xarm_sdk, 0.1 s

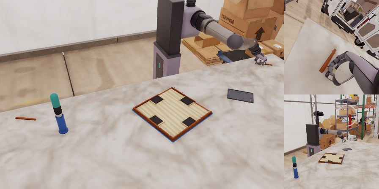R 452 -352 -1, 7 11 -99, 81 -59 -1, 0, tips 15 34 90, 16 45 91, 5 37 57, -8 35 51. Base. Camera -857 -1492 914, 27 74 -61, 94 -35 0
arm.set_servo_cartesian([451.9, -352.4, -1.5, -179.3, -7.2, 53.6])
arm.set_gripper_position(0)
arm.move_thumb(14.7, 34.0, 89.9)
arm.move_index(15.8, 45.0, 91.2)
arm.move_middle(5.5, 37.3, 56.8)
arm.move_ring(-8.2, 35.1, 50.8)
base.move(0.0, 0.0, 0.0)

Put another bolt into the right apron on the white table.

arm.set_servo_cartesian([452.1, -350.1, -0.1, -179.4, -7.3, 53.6])
arm.set_gripper_position(2)
arm.move_thumb(15.1, 35.9, 88.9)
arm.move_index(15.7, 43.2, 90.3)
arm.move_middle(5.5, 37.4, 56.7)
arm.move_ring(-8.2, 35.1, 50.5)
